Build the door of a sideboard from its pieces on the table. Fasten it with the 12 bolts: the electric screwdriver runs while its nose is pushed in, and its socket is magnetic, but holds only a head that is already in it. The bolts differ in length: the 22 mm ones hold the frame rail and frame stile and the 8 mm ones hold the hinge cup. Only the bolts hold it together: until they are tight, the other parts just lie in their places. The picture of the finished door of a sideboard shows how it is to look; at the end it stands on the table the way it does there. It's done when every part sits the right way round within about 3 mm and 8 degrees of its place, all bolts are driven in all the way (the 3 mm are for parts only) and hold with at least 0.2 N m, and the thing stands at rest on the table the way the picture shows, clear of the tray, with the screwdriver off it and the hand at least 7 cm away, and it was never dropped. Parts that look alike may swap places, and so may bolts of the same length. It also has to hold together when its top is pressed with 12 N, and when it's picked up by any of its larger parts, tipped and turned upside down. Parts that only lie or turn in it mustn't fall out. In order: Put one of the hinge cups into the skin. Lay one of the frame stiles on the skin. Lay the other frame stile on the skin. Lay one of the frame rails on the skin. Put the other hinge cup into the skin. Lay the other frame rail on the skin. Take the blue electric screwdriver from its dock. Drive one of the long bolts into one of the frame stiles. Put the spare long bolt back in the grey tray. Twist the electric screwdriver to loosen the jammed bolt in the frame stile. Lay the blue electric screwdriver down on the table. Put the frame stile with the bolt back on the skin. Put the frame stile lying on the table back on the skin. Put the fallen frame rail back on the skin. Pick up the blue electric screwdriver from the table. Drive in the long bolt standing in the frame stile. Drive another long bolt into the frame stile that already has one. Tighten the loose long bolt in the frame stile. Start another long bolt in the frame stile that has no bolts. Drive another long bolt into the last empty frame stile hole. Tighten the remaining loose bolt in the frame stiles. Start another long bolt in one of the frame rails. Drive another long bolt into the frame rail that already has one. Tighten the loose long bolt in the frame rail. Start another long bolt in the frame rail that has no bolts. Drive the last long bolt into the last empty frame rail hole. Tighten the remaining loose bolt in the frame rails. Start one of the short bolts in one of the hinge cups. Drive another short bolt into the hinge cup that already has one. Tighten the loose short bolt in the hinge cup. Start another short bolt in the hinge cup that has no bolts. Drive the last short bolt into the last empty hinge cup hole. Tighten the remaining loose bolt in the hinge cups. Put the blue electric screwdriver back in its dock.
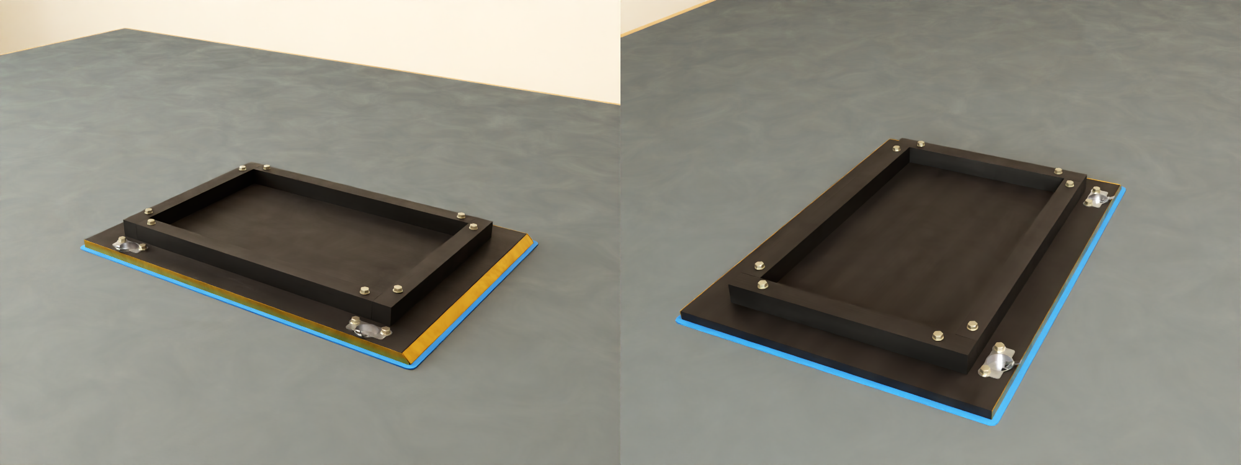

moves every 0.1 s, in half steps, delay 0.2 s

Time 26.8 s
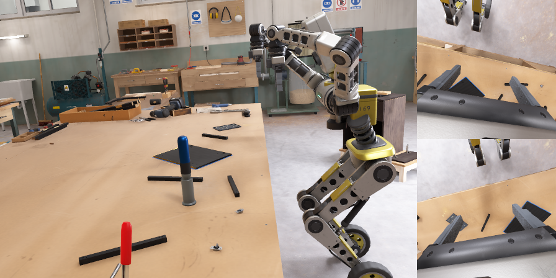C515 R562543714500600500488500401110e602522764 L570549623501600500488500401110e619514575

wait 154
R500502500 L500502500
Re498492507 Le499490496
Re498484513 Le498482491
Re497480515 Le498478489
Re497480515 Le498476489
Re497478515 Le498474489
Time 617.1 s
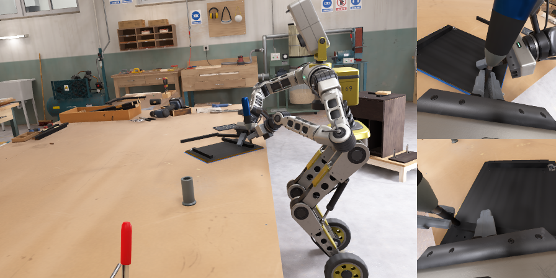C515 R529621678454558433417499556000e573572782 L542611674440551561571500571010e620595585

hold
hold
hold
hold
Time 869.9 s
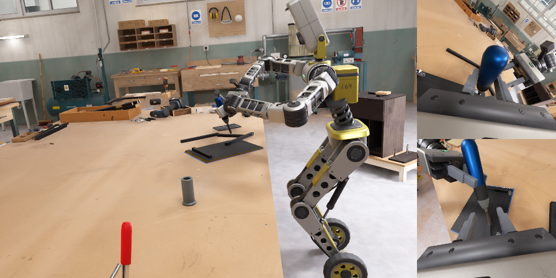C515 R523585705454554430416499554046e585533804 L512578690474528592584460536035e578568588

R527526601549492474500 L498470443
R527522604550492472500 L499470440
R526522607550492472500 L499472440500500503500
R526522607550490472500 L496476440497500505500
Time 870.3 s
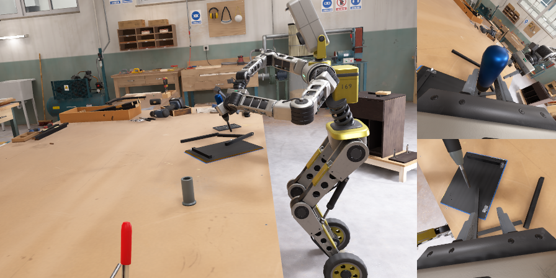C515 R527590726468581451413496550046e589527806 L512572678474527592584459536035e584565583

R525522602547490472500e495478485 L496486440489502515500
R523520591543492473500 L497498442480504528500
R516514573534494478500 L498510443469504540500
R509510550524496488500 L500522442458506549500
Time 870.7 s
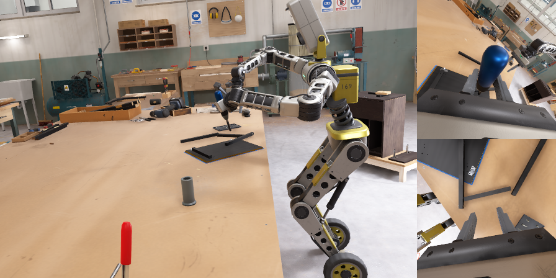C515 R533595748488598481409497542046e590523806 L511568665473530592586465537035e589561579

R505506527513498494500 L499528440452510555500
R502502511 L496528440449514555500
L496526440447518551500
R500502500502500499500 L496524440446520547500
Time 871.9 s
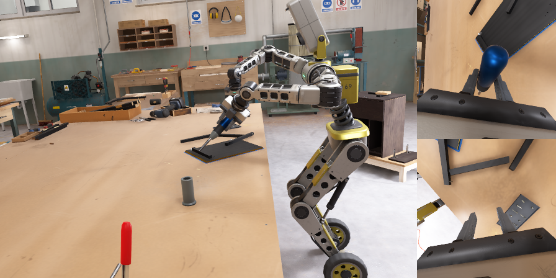C515 R535597760500600500408500539046e589522803 L510584628450571550569567473035e604550572

L502522438435536519500
L502522435437538515500
L500522436437540510500
L500522439437538507500
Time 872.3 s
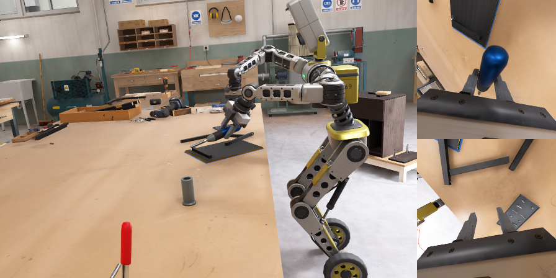C515 R535597760500600500408500539046e589522803 L510589614446579528544555429035e606548571

L500522448446534505500
L502528459457526503500
L502536472472518501500
L501544486484510500500
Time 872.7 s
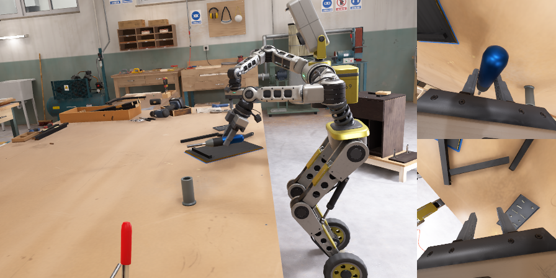C515 R535597760500600500408500539046e589522803 L510595600446584504513513402035e607548571

L500546494
L500546500
L500544500
L500546500
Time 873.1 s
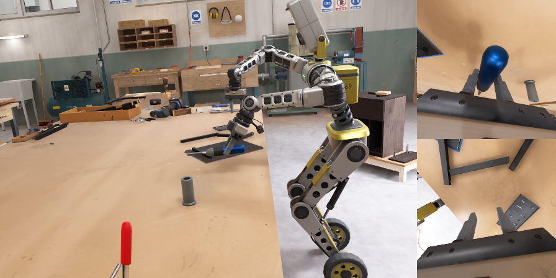C515 R535597760500600500408500539046e589522803 L510603596446584497505499400035e606549571

L501544502
L501538502
L503530500
L502520499
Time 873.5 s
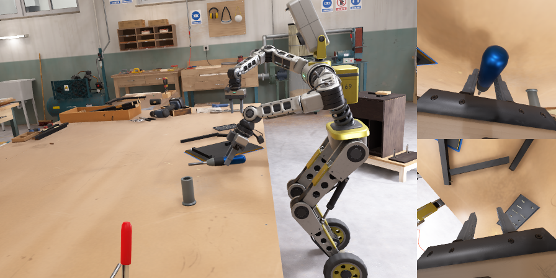C515 R535597760500600500408500539046e589522803 L510613596446584497505499400035e605552572

L500508503
hold
L500498500
hold
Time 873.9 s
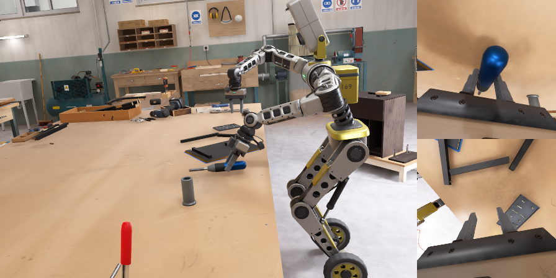C515 R535597760500600500408500539046e589522803 L510620596446584497505500400035e604553572

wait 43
L503498500
L503500500
L500504500
L500506500
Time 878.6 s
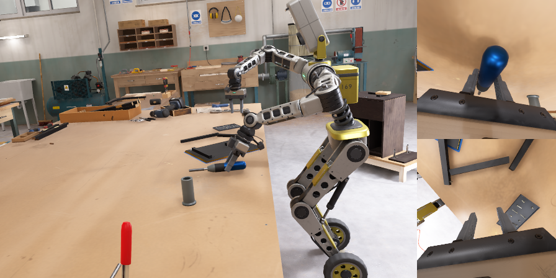C515 R535597760500600500408500539046e589522803 L510620596446584497505500400035e604553572

L500506500
L500504500
L500504500
L502504499
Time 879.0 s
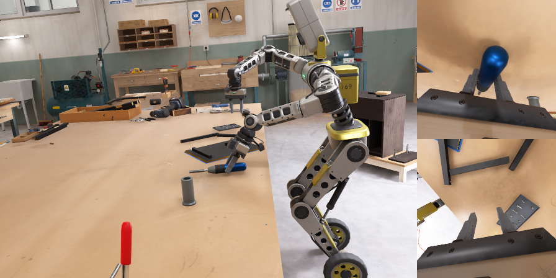C515 R535597760500600500408500539046e589522803 L510621596446584497505499400035e604554572

L502502499
L501500502
L501500502
hold
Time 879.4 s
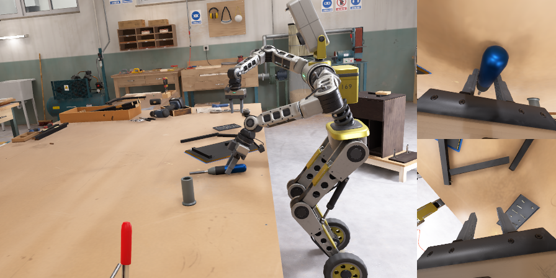C515 R535597760500600500408500539046e589522803 L510623596446584497505500400035e604554572

L502500499
L500502500
hold
hold
hold
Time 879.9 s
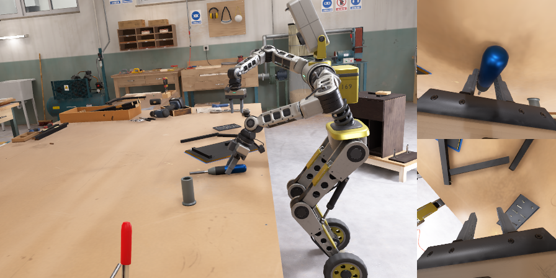C515 R535597760500600500408500539046e589522803 L510623596445584497505499400035e604554572

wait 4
L499504498500500500514
L499504498500500500509
L500502500
hold
hold
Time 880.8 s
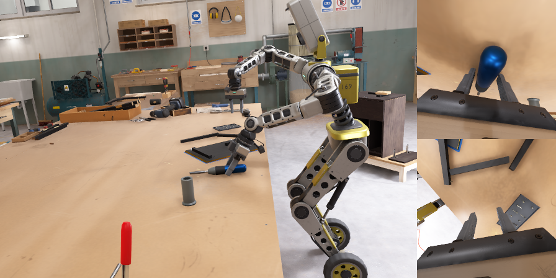C515 R535597760500600500408500539046e589522803 L510623596445584497505499400044e604555572

L500498500
L500496500
hold
L500496500
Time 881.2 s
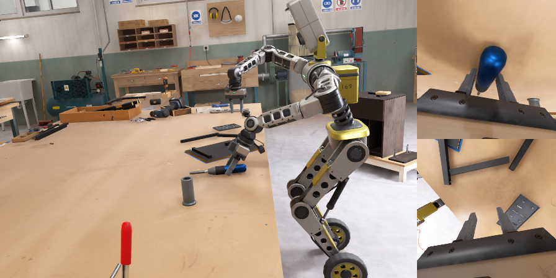C515 R535597760500600500408500539046e589522803 L510623596445584497505499400044e604555572

hold
hold
hold
hold
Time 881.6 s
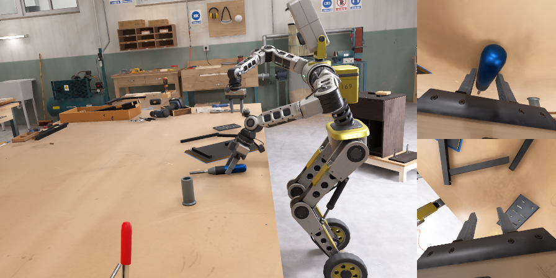C515 R535597760500600500408500539046e589522803 L510622596445584497505499400044e604554572

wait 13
L500500500500500500506
L500498500
L500494500
L500486500
L498480501
L498472501
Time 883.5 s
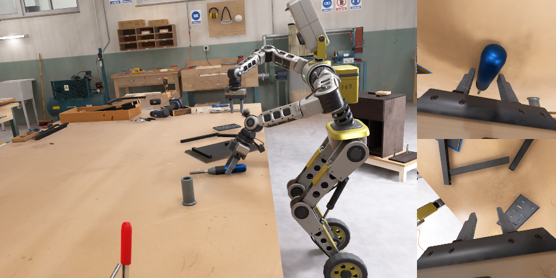C515 R535597760500600500408500539046e589522803 L510622596445584497505500400050e604554572

L498462501
L498450501
L498436501
L500428500
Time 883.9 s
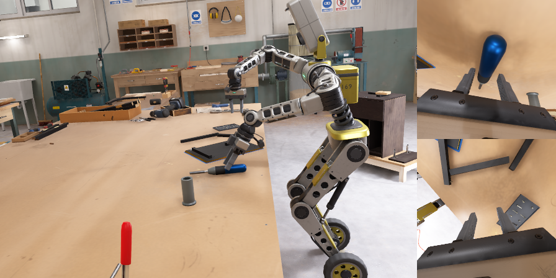C515 R535597760500600500408500539046e589522803 L510616596445584497505499400050e605552572

L502428499
L500440497
L500458500
L500478500
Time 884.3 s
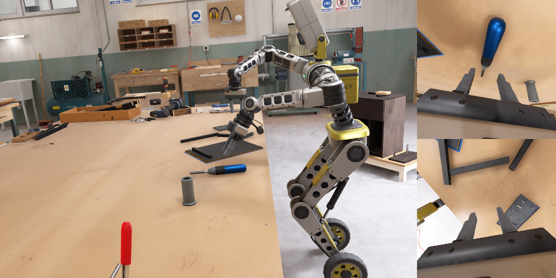C515 R535597760500600500408500539046e589522803 L510602596445584497505499400050e607548571

L500492500
hold
hold
hold
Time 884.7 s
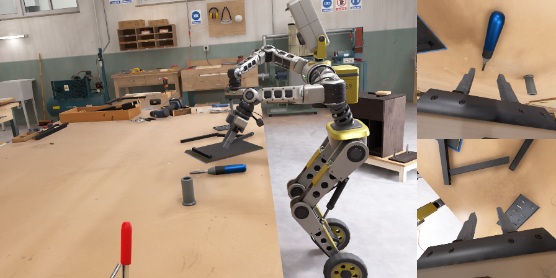C515 R535597760500600500408500539046e589522803 L510596596445584497505499400050e607548571

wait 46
R502502499500498500471
R505504490500490500500
R511506480500478500500
R518510463500460500500
